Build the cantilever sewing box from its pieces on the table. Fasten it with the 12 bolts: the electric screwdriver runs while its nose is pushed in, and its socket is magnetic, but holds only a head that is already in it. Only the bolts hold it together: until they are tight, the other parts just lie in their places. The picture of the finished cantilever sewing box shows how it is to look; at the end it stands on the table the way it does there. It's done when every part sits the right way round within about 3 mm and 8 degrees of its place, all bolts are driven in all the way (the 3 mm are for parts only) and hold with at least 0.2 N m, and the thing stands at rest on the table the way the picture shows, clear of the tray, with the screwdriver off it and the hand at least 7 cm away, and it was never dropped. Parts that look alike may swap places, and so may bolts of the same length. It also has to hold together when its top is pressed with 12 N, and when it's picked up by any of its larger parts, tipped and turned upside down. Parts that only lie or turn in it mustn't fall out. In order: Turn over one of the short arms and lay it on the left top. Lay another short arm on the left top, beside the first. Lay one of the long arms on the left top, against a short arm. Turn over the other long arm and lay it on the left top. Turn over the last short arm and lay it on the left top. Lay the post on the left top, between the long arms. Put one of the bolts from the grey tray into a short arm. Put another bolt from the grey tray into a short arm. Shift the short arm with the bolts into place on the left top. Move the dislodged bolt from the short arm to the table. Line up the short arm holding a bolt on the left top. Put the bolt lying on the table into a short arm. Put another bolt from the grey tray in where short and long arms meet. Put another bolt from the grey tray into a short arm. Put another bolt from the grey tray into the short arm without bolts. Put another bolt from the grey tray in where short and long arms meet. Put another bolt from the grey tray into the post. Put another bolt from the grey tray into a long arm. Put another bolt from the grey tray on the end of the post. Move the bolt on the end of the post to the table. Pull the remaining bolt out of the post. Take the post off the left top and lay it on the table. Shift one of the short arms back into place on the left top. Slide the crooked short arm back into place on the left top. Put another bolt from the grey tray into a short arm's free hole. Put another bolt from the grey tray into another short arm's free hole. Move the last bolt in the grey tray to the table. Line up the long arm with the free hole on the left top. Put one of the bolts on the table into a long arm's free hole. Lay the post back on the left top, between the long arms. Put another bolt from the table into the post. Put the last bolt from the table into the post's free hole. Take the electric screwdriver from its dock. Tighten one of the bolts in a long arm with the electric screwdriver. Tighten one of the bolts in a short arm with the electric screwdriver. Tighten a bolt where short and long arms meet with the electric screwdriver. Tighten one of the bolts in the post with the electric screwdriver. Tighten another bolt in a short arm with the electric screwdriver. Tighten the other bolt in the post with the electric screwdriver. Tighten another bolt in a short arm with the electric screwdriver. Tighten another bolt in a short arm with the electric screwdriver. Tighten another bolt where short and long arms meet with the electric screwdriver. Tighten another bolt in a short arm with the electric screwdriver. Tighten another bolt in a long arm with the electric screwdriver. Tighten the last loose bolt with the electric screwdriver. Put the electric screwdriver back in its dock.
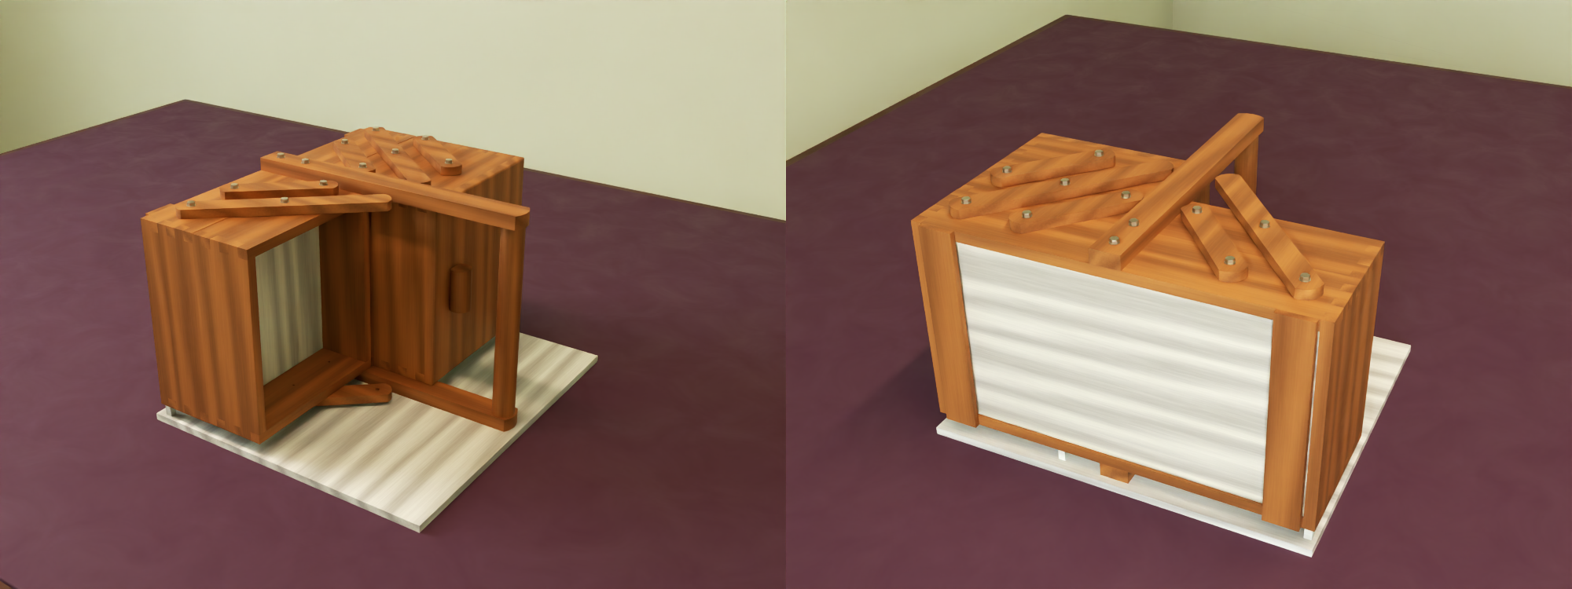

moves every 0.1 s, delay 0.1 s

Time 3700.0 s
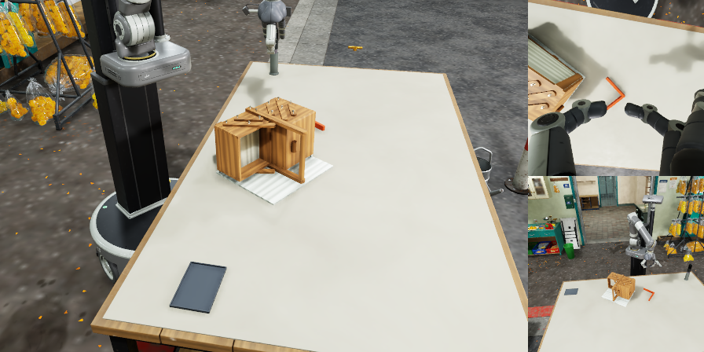C533 R509640674499600501506499600027t500474658i530625657m500524660r470625657e419533654

B500500581
R500500498 B500500580
R500500497 B500500578
R500500496500501500500 B500500576
R500499496 B500500573
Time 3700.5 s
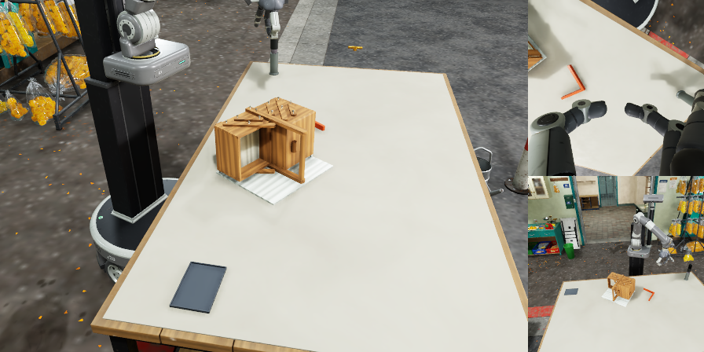C533 R508640715499600501475499597027t500474658i530625657m500524660r470625657e427533669

R501499495500501499500 B500500570
R502500494500502499500 B500500567
R502500493 B500499563
R502500493500501500500 B500499559
R503500493500502500500 B500499555
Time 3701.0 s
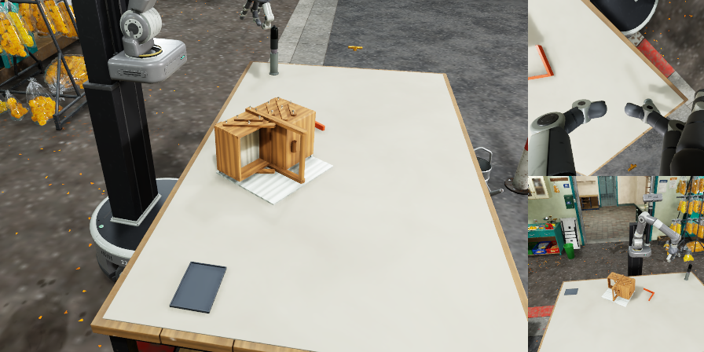C533 R498640745499600500453499588027t500474658i530625657m500524660r470625657e430533683

R504500492500502500500 B500499550
R504500491500502500500 B500499545
R505500491500502500500 B500499540
R505499491500502500500 B500499534
R506500491500502500500 B500499529
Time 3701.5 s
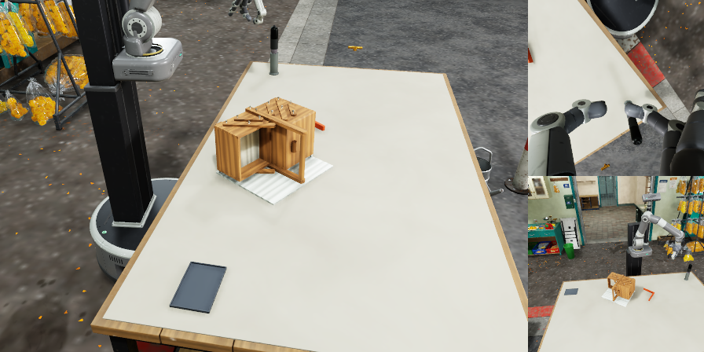C533 R489640762499600500441499581027t500474658i530625657m500524660r470625657e430532692

R506500490500502500500 B500499524
R506500490500503501500 B501499518
R506500490500503500500 B501499512
R507500490500502500500 B500499507
R506500490500502500500
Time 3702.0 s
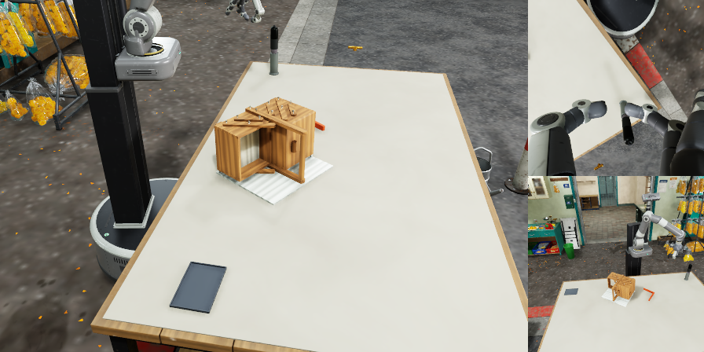C533 R487640764499600500439499579027t500474658i530625657m500524660r470625657e429532695

R506500491500502500500
R505500494500502500500
R502499497
hold
R500500499
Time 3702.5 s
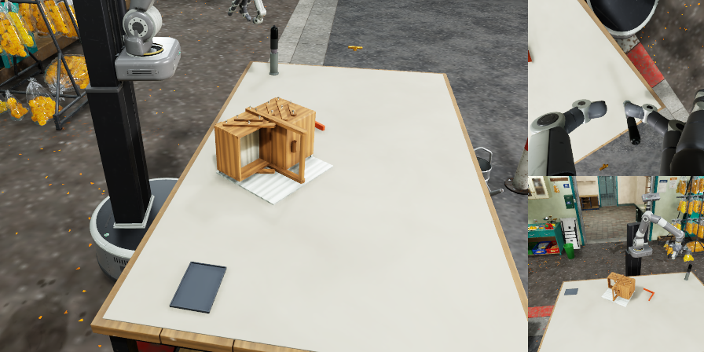C533 R489640761499600500442499581027t500474658i530625657m500524660r470625657e428532694

hold
R500500500
hold
hold
B500500500
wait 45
Rt500497504i500498502m500504503
Rt500485514i500489509m500519514
Rt500457521i500477516m500543520
Rt500444516i500474517m500555515
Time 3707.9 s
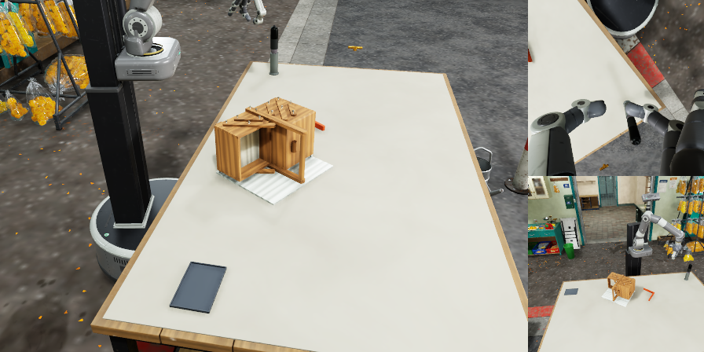C533 R489640761499600500442499581036t500470662i530622659m500529665r470625657e428532694

Rt500452506i500475513m500547504
Rm500527498
Rt500484496m500512497
hold
hold
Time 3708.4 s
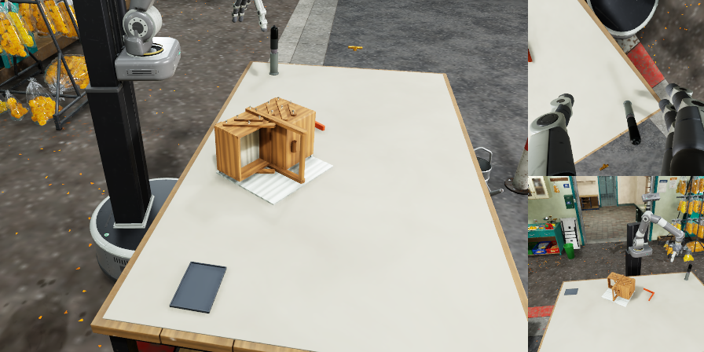C533 R489640761499600500442499581152t500412677i530591677m500589679r470625657e428532694

Rm500501500
hold
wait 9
R501500500500501500500t500505500i500495500m500495500
R501500502500505500500t500512500i500487500m500488500
R502500504500509500500t500512500i500487500m500488500
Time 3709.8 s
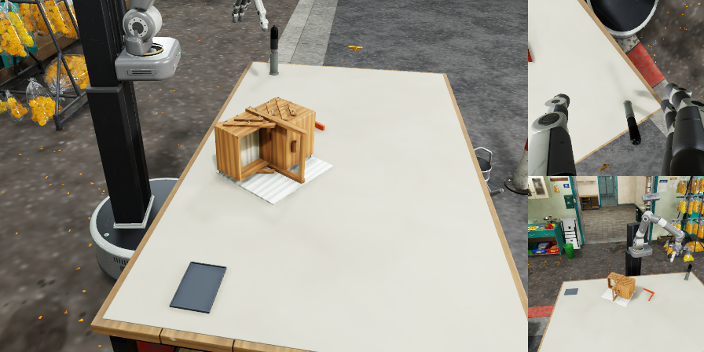C533 R489640761499600500442499582152t500408676i530589678m500590678r470625657e428532694

R504500507500515500500t500510500i500488500m500489500
R506500510500522500500t500508500i500488500m500489500
R507500512500527500500t500507500i500488500m500489500
R508501513500529500500t500506500i500488500m500489500
R508501514500530500500t500507499i500488500m500489500
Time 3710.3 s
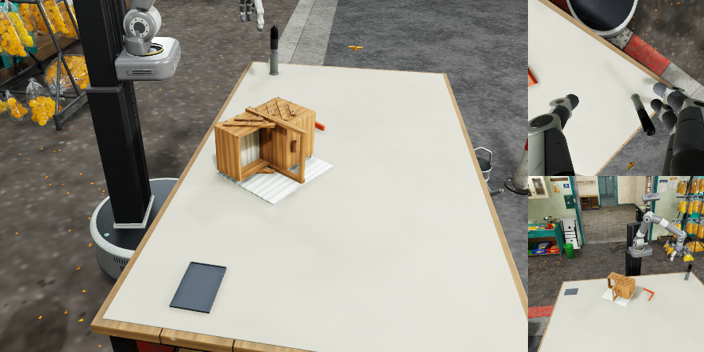C533 R492640766499600500474500597124t500423677i530569678m500570678r470625657e432533697

R508501514500530500500t500507499i500488500m500489500
R508500514500530499500t500508499i500488500m500489500
R507500513500531499500t500509500i500488500m500489500
R508500513501531500500t500510500i500489500m500488500
R508501514501531500500t500511500i500495500m500489500
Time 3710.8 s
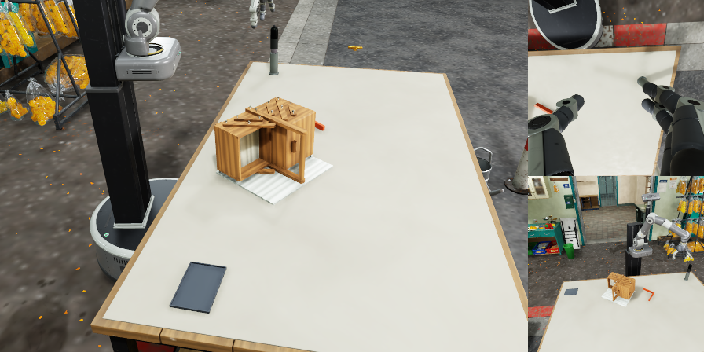C533 R497640774499600500533500594098t500433676i530551678m500554678r470625657e436537704

R508501514500530500500t500511500i500496500m500495500
R508501514500530500500t500511500m500496500
R508501513500531499500t500510500
R508501514500531499500t500501500i500498500m500497500
R508501514501530500500t500509499i500491499m500491499r500495504
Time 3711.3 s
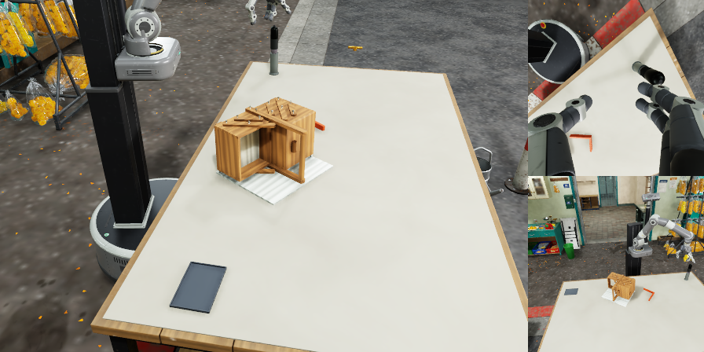C533 R502641782500600500581500559074t500448676i530544678m500545678r470625657e440540711

R509500514501530500500t500518497i500484497m500485497r500493506
R509500513500531499500t500524496i500482497m500482497r500493506
R508500513500531499500t500500501i500506501m500506501r500503497
R507500514500530500500t500492502
R507500514500530500500i500514502m500514502
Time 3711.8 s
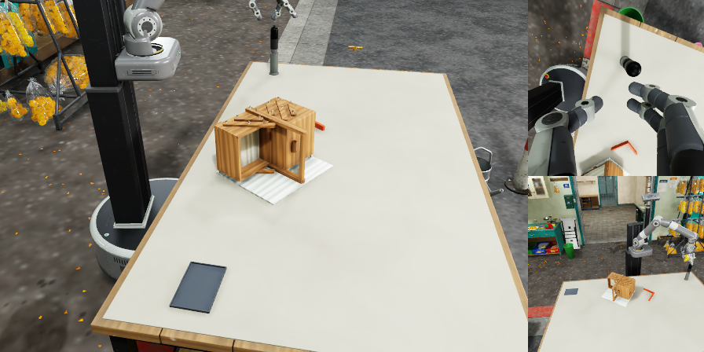C533 R507641789500600501600500502041t500466674i530530676m500530676r470619662e442544719

R508500514500530499500r500503498
R507501514500530499500
R506501512501527500500
R506501510501524500500
R505500507500518499500
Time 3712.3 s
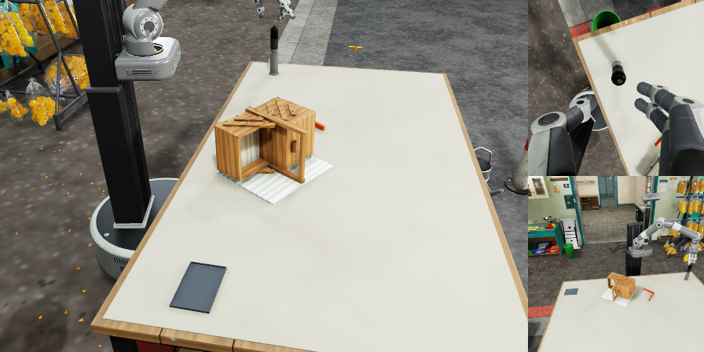C533 R511642796500600500585500447065t500455676i530543678m500543678r470625656e444549727

R503500505500511500500e503504503
R502500502500505500500
R502500500
hold
hold
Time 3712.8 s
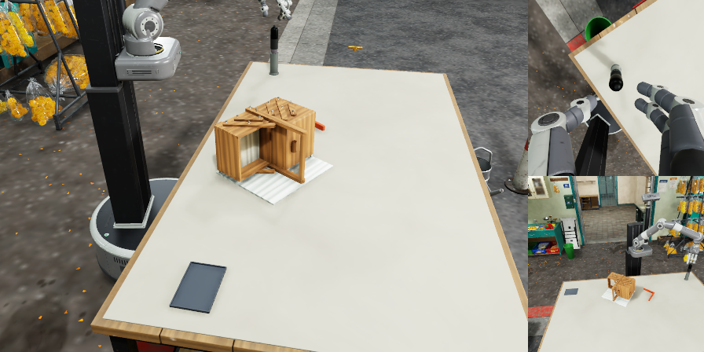C533 R513642799501600500573500431065t500455676i530543678m500543678r470625657e445551729

hold
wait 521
R500501500
R501506499
R501511499
R502518499
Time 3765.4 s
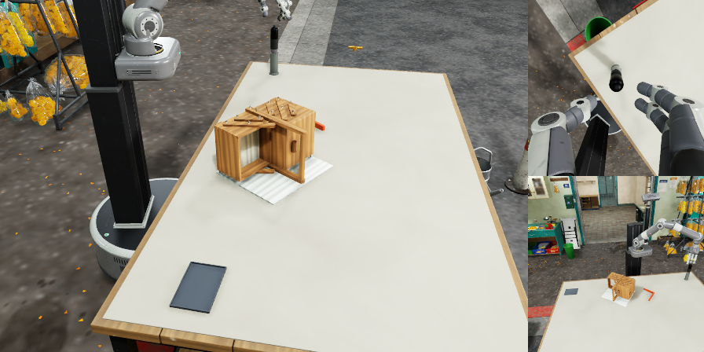C533 R513643799501600500573499432065t500455676i530543678m500543678r470625657e446552729

R501526500
R501534500
R501539500
R501540499
R500539499
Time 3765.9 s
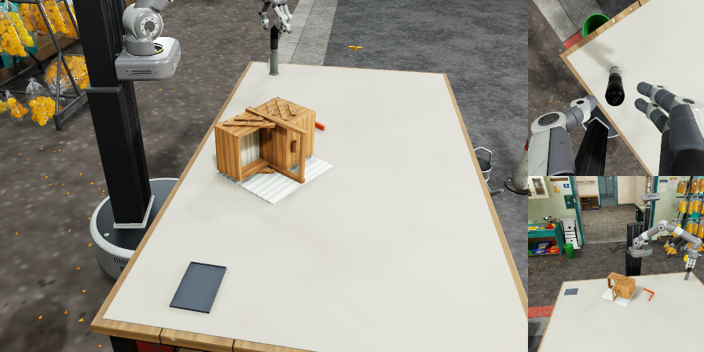C533 R514659798500600500573499432065t500455676i530543678m500543678r470625657e449556732

R500535499
R499529500
R499519500
R499512500
R500506499
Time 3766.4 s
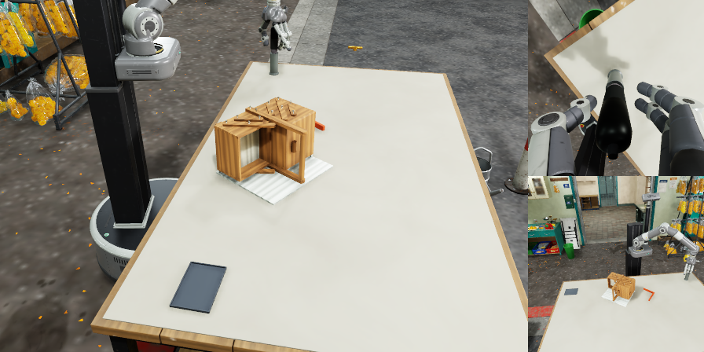C533 R514677798500600500573499432065t500455676i530543678m500543678r470625657e453562734

hold
R500500500
hold
hold
hold
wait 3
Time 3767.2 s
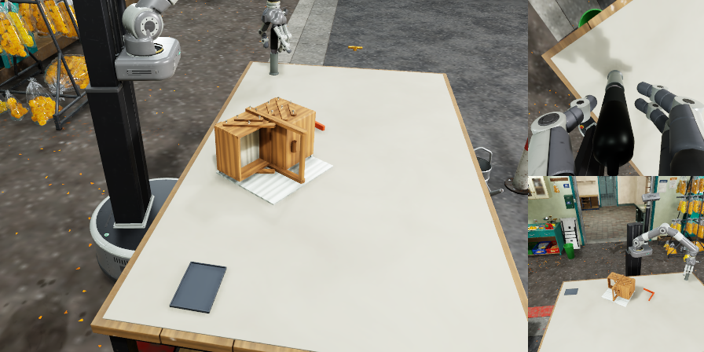C533 R514678798501600500573499432065t500455676i530543678m500543678r470625657e454562735

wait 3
R500502500
R499504500
R499506500
R500506500
R500505500
R500505500
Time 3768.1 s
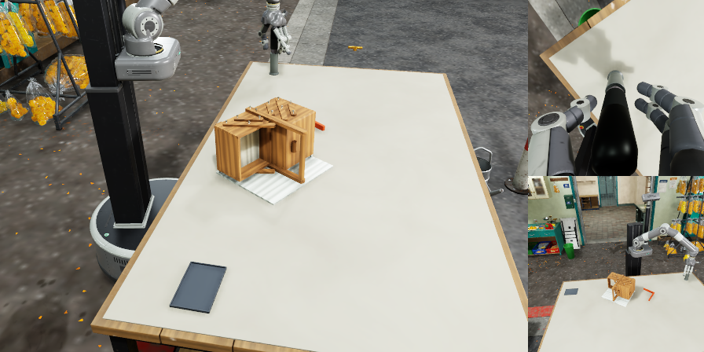C533 R514681798501600500573499432065t500455676i530543678m500543678r470625657e454563735

R500505500
R500504499
R499506499
R500500500
hold
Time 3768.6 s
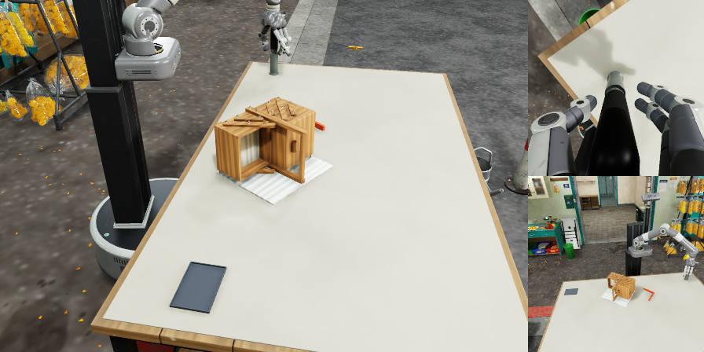C533 R514682798501600500573499432065t500455676i530543678m500543678r470625657e454564735

hold
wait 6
Rt500502500i500499500m500498500
R499501499t500505500i500495500m500495500
hold
Rt500505500i500495500m500495500
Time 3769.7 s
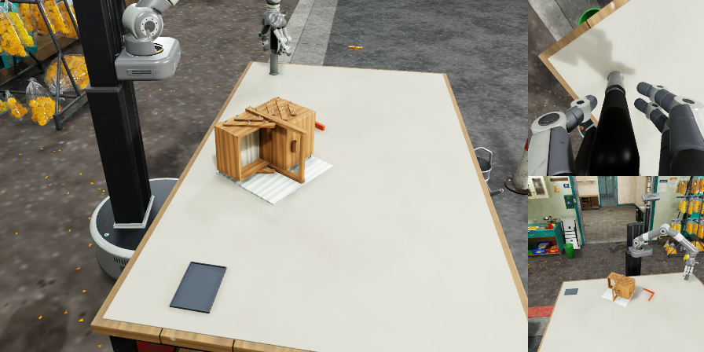C533 R514682798501600500573499432063t500456676i530542678m500542678r470625657e454564735

Rt500505500i500495500m500495500
Rt500505500i500495500m500495500
Rt500505500i500495500m500495500
Rt500506500i500495500m500495500
Rt500506500i500495500m500495500
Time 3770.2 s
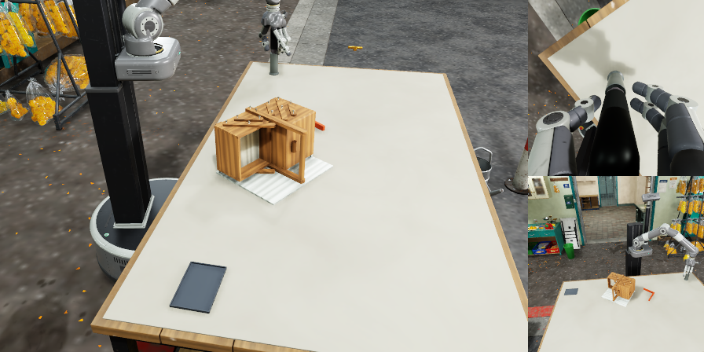C533 R514682798501600500573499432049t500463676i530535678m500535678r470625657e454564735

Rt500506500i500495500m500495500
Rt500506500i500495500m500495500
Rt500506500i500495500m500495500
Rt500506500i500495500m500495500
Rt500506500i500495500m500495500
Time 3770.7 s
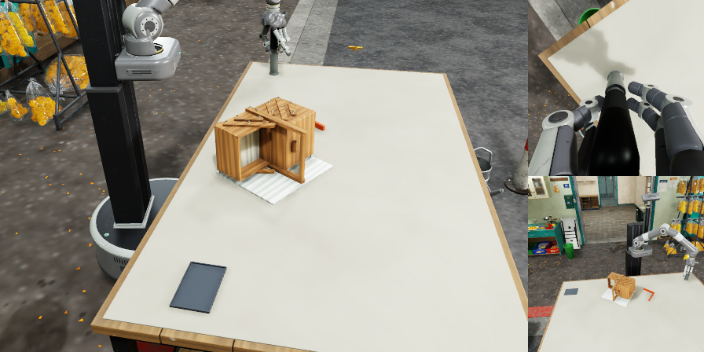C533 R514682798501600500573499432033t500471676i530528678m500527678r470625657e454564735

Rt500501500i500495500m500495500
Ri500495500m500495500
Ri500495500m500495500
Ri500495500m500500499
Ri500495500
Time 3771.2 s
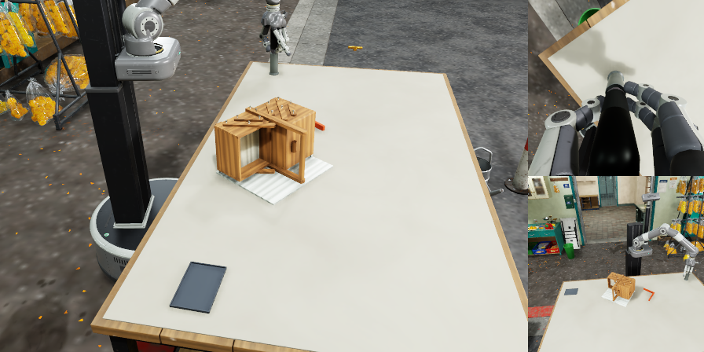C533 R514682798501600500573500432026t500473676i530520678m500522679r470625657e454564735

Ri500495500
Ri500499500
Rt500508497i500496498m500495499r500499501
Rt500518493i500489495m500488496r500495504
Rt500526489i500482492m500481493r500492507
Rr500492507
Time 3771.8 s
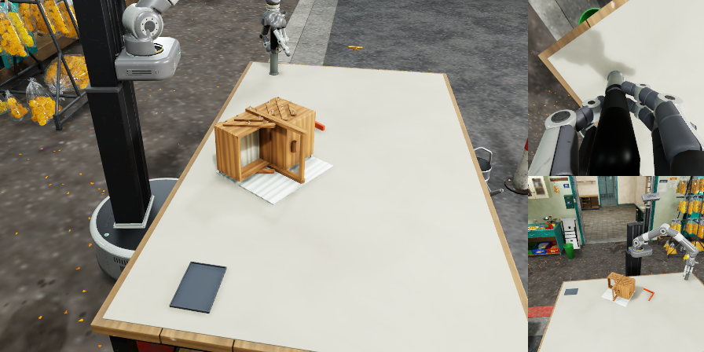C533 R514682798501600500573499432022t500475675i530516677m500520677r470622660e454564735

Ri500483493r500492506
Rr500492506
Rr500492505
Rr500492505
Rr500493505
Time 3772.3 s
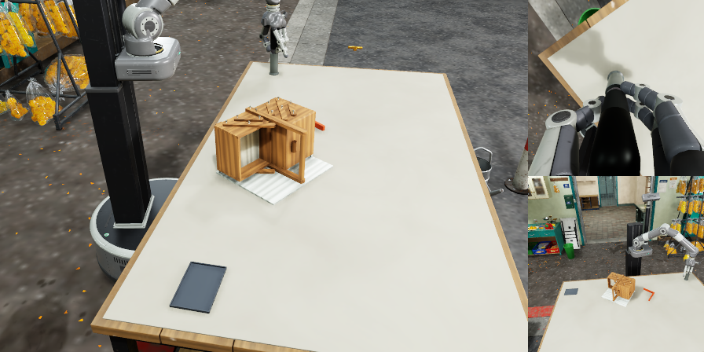C533 R514682798501600500573500432021t500476675i530515677m500520677r470610669e454564735

Rr500492505
Rr500495503
Rr500500499
Rr500500499
Rr500498501
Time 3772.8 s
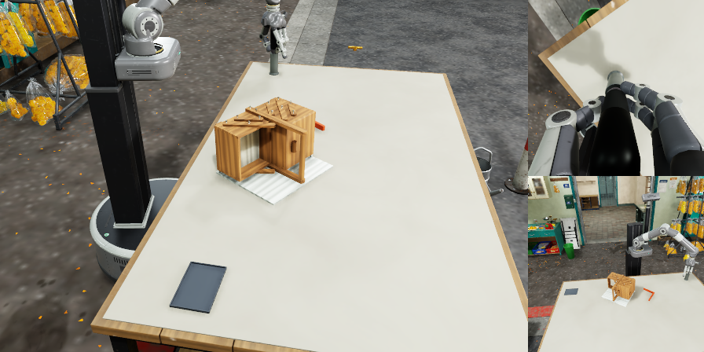C533 R514682798501600500573500432021t500476675i530515677m500520677r470603673e454564735

Rr500494503
Rr500494503
Rr500497501
Rr500497501
R501500500r500497501
R501499500r500498501
R501495500
R501490500
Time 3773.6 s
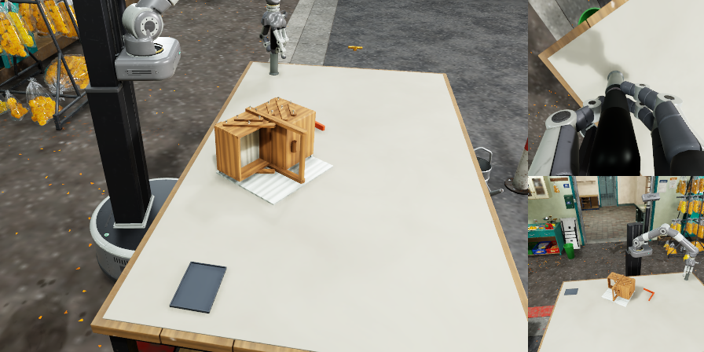C533 R514682798501600500573500432021t500476675i530515677m500520677r470595676e454564735

R500481500
R499472499t500523491m500482494
R499466499
R499465500
R499464500m500482493
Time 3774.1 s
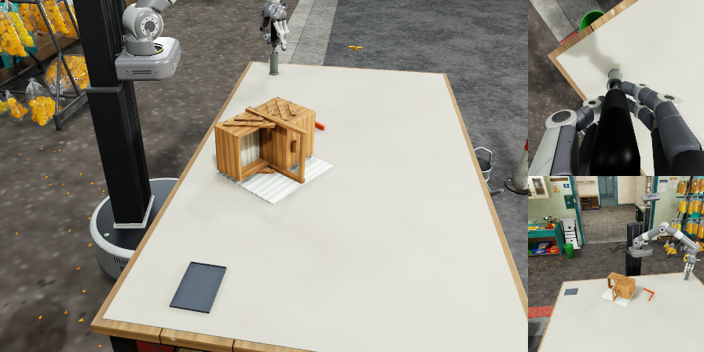C533 R514671798501600500573499432021t500476675i530515677m500520677r470595676e451559733

R500464500
R501467500
R500473500
R500481500
R500487500
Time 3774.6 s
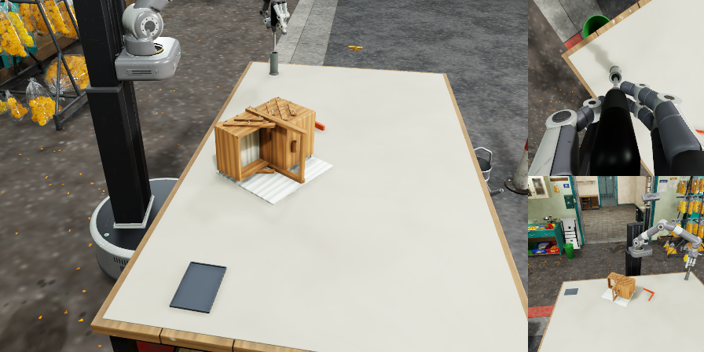C533 R514653798501600500573499432021t500476675i530515677m500520677r470595676e447553731

R500493500
R500496500
hold
hold
hold
hold
hold
hold
hold
hold
hold
hold
hold
hold
hold
hold
Rm500482492
hold
hold
hold
hold
hold
hold
hold
hold
hold
hold
hold
hold
hold
hold
hold
hold
hold
hold
Rm500481492
hold
hold
hold
hold
hold
hold
hold
hold
hold
hold
hold
hold
hold
Rt500522491
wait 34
R500499499
R500498496501501500500m500480491
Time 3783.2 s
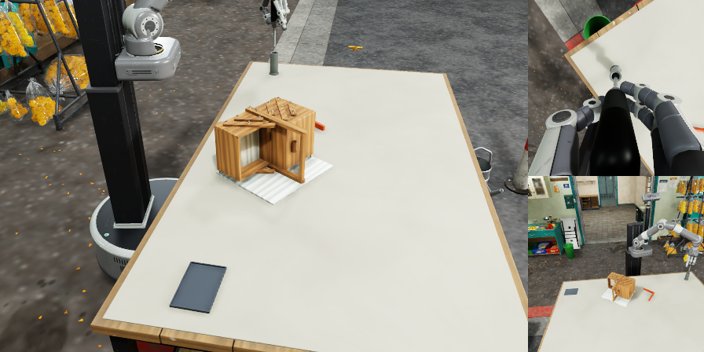C533 R514649798501600500573499432021t500476675i530515677m500519677r470595676e446553731

R499498490
R497497480500501500500
R494495470
R492493462500502500500
R492492455500503500500
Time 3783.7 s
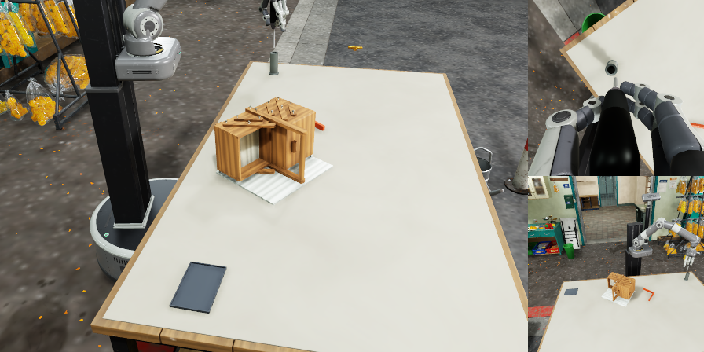C533 R512649790500600500572500431020t500476675i530515677m500519677r470595676e444548725

R491492451500502500500
R490492451500502500500
R489492451500503500500
R490493451
R490494451499502500500
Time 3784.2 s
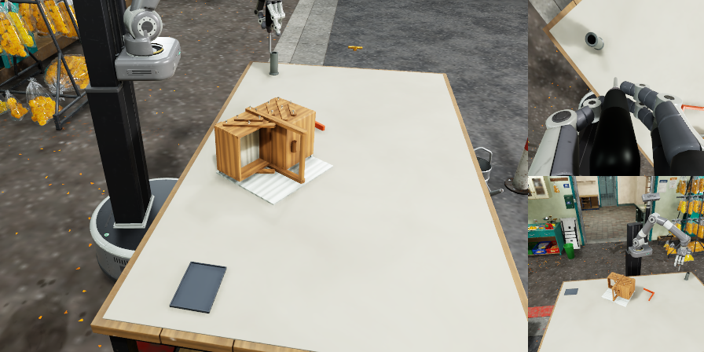C533 R507645764501600501568500427020t500476675i530515677m500519677r470595676e432536710

R489494451499503500500
R489494451500503501500
R491494450500503501500
R492494450
R491493451499502500500
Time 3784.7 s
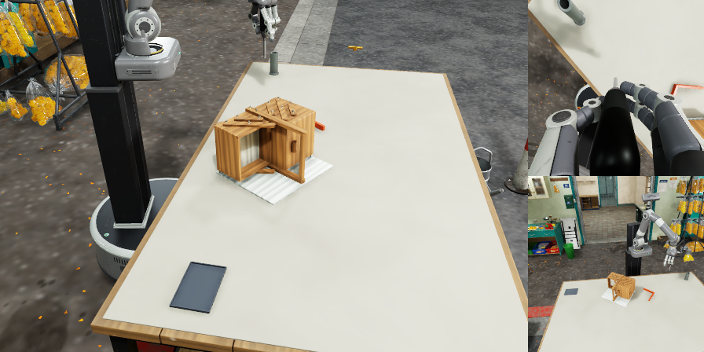C533 R501643736501600501565500424020t500476675i530515677m500519677r470595676e419529699

R490493452499503500500
R490494450500503501500
R490495450500502501500
R490495451499502500500
R490494451499503500500
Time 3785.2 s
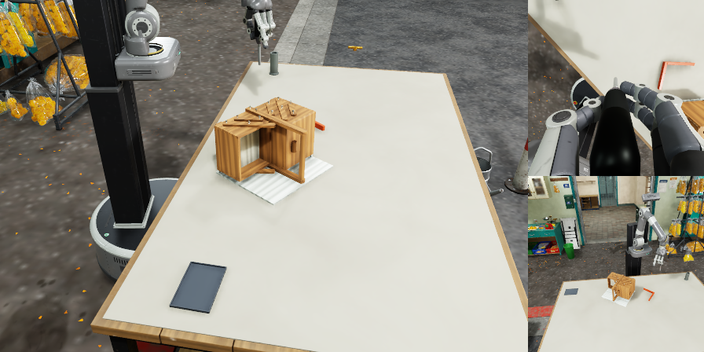C533 R495640708501600502561500421020t500476675i530515677m500519677r470595676e407526692

R490493451499503500500
R490493451499502500500
R491493451500502500500
R491493451500503501500
R492494450499503501500
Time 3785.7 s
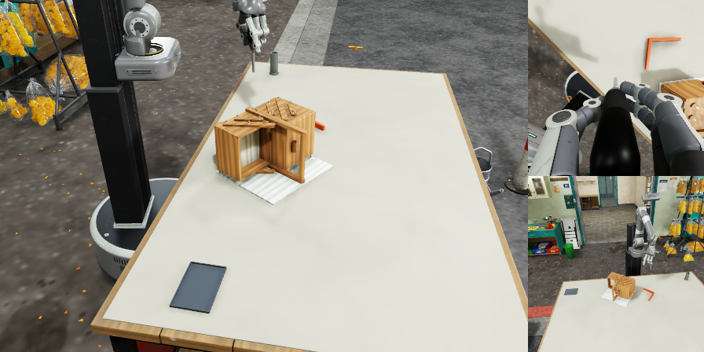C533 R490637681502600501558500418020t500476675i530515677m500519677r470595676e399525688

R492495450499503500500
R489495451
R488494451500502500500
R490494451500503500500
R491495451499503500500
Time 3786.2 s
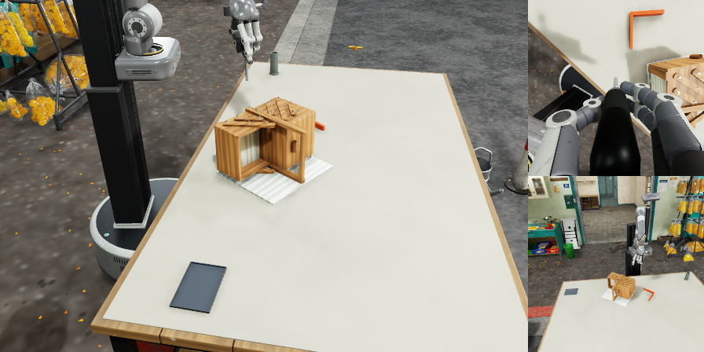C533 R484634653502600501554500416020t500476675i530515677m500519677r470595676e399525686

R490494451499503500500i500485494
R489494452
R491495451499502500500
R493495451499503500500
R491494451500503500500
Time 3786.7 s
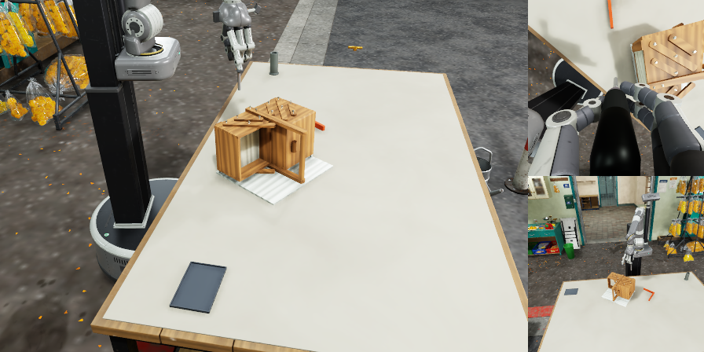C533 R478632625502600501550500413020t500476675i530515677m500519677r470595676e405525681

R490494451500503500500
R490493450
R491493450499502500500
R490494451499503500500
R490496454499503500500
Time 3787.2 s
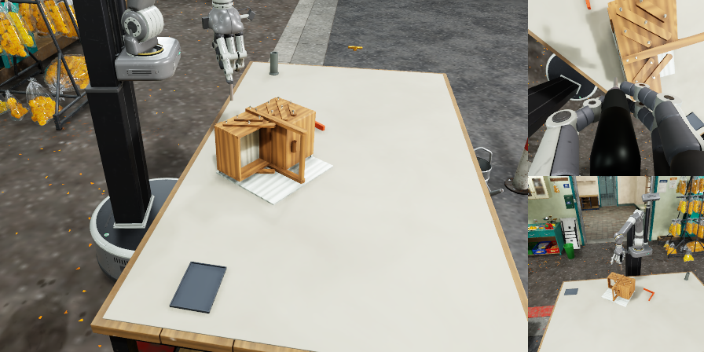C533 R473629597501600501545501411020t500476675i530515677m500519677r470595676e416529673

R492497458
R493497466499502499500
R495497477
R497497486
R500498494
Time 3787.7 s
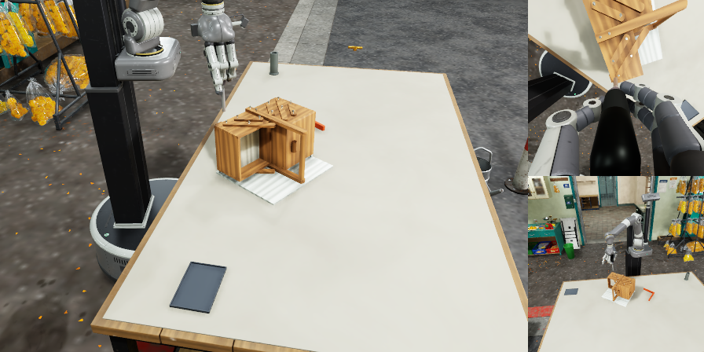C533 R468627576502600501542500409020t500476675i530515677m500519677r470595676e424534662

hold
hold
R499498501
hold
hold
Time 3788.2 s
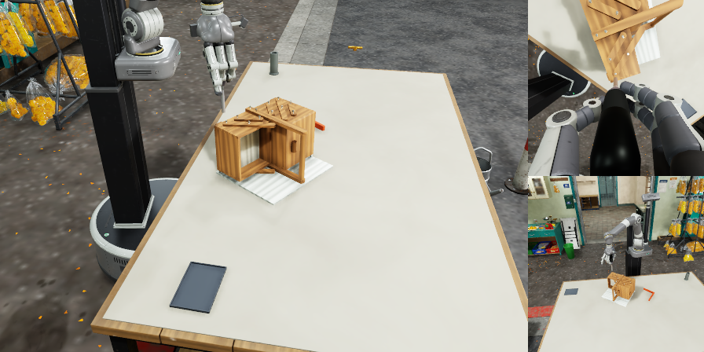C533 R468627575502600500542500409020t500476675i530515677m500519677r470595676e425535661

hold
hold
hold
hold
hold
hold
hold
hold
hold
hold
hold
hold
hold
hold
hold
hold
hold
hold
hold
hold
hold
hold
hold
hold
hold
hold
hold
hold
hold
hold
hold
hold
hold
hold
hold
hold
Rt500521492m500480491
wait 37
R500499500
R500500500
R501502500500500501500
R502505501
R503507502500500501500
R502507501500500501500
